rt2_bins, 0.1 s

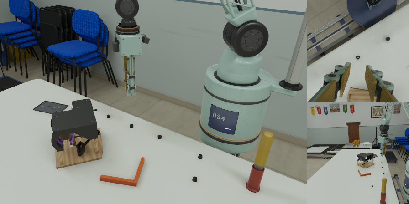R 324 -364 965, 0 0 -100, 64 77 0, 38. Base. Camera 1097 264 1461, -73 -48 -49, -56 83 2

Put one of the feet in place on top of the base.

0 128 128 115 128 128 128 200 128 128 128
